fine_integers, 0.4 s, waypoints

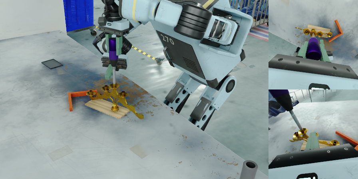R 488 23 896, 71 62 -34, 66 -76 0, 0. L 492 89 1034, 2 1 -100, 35 -94 0, 36. Base. Camera 1000 1012 1442, -48 -73 -48, -84 54 1
48803,2321,89643,-21426,-7991,-15022,0,49218,8925,103401,-30877,-5522,-335,3579,0,0,0

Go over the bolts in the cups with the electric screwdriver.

48800,2296,89648,-21432,-7999,-15005,18,49191,8677,103106,-30937,-5498,-238,31,-20,0,0
